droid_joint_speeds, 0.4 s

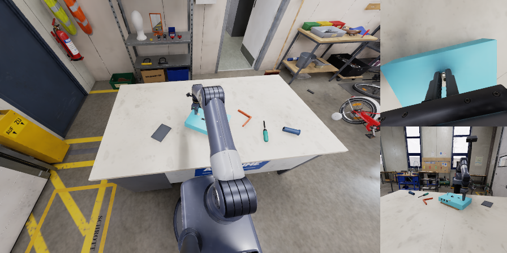R joints -2 79 37 0 64 121, 700 25 80, -1 0 -100, 88 -48 -1, 11. Torso joints 586. Base. Head -6 54. Camera 15 146 842, 58 -6 -81, -10 -99 0

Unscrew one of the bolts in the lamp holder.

[0.00, 0.01, -0.02, 0.00, 0.01, 0.00, 1.00, 0.000, 0.000, 0.000, 0.000, 0.00, 0.00]
